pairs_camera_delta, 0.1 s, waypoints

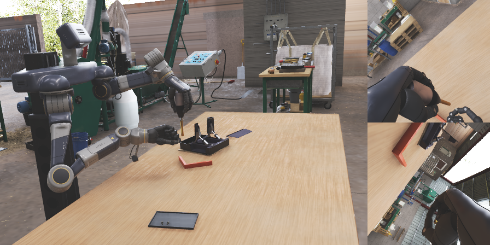R -17 80 1474, 88 17 -45, 48 -24 85, 0, tips 18 40 106, 19 53 107, 7 44 67, -10 41 60, -22 41 54. L -12 -53 1445, 6 97 24, -91 -5 40, 27, tips 14 -24 124, 24 -66 125, 6 -66 125, -10 -43 56, -22 -42 51. Base. Camera 580, -6 -97 -23

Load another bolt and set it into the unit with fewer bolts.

R: position x=+0 y=+1 z=+0 thumb thumb_x=-1 thumb_y=+2 thumb_z=+0 index index_x=+0 index_y=-1 index_z=+0 middle middle_x=+0 middle_y=+0 middle_z=+0 ring ring_x=+0 ring_y=+0 ring_z=+0 little little_x=+0 little_y=+0 little_z=-1 | L: position x=-15 y=+4 z=+1 rotation rx=+0.0 ry=+0.0 rz=+0.2 grip=-14 thumb thumb_x=+2 thumb_y=-20 thumb_z=-6 index index_x=-2 index_y=+10 index_z=-3 middle middle_x=-1 middle_y=+8 middle_z=-3 ring ring_x=+0 ring_y=+0 ring_z=+0 little little_x=+0 little_y=+0 little_z=+0 | base forward=+0 left=+0 turn_left=+0.0
